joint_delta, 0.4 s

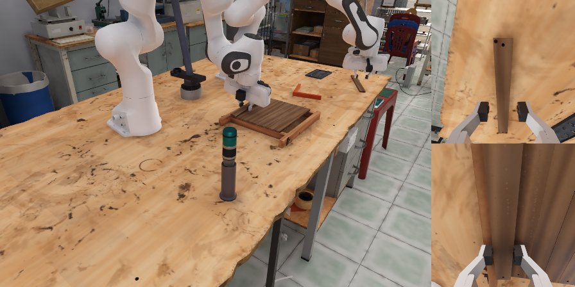R joints 1 22 39 151 -23 16 -26, 326 -45 52, -11 8 -99, 99 -4 -12, 26. L joints 5 39 -30 113 33 36 70, 606 613 58, 0 0 -100, -90 -43 0, 38. Camera 935 -1072 560, -51 70 -50, 80 59 0

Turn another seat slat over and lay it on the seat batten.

R590480414513436452575496
